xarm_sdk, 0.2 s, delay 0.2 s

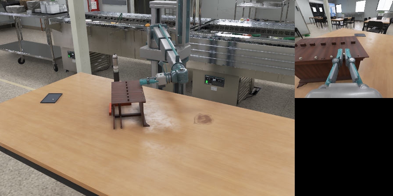R 860 378 174, 58 -80 -12, -81 -59 1, 7. Base. Camera 2161 1266 763, -76 -50 -40, -54 84 -3
arm.set_servo_cartesian([860.2, 377.5, 174.3, 174.8, -83.3, -48.9])
arm.set_gripper_position(58)
base.move(0.0, 0.0, 0.0)

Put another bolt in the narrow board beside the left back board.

arm.set_servo_cartesian([861.0, 378.2, 170.9, 175.0, -83.3, -48.9])
arm.set_gripper_position(59)
